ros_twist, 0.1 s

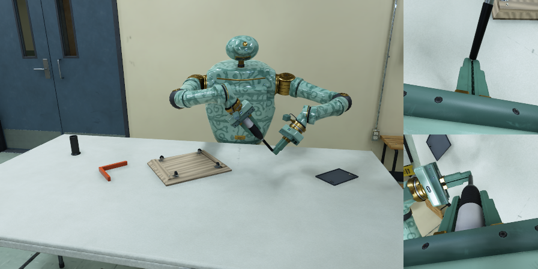R 581 43 201, -17 63 -76, 20 -73 -65, 31. L 555 139 98, 19 -66 -73, -96 -27 0, 1. Base. Camera 1825 -62 578, -95 -9 -30, -9 100 -2

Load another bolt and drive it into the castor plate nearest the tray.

right_twist: {linear: {x: -0.001, y: 0.004, z: -0.001}, angular: {x: 0.00, y: 0.00, z: 0.00}}
right_gripper: {position: 0.001}
left_twist: {linear: {x: 0.000, y: 0.000, z: 0.000}, angular: {x: 0.00, y: 0.00, z: 0.00}}
left_gripper: {position: 0.000}
cmd_vel: {linear: {x: 0.000, y: 0.000}, angular: {z: 0.00}}
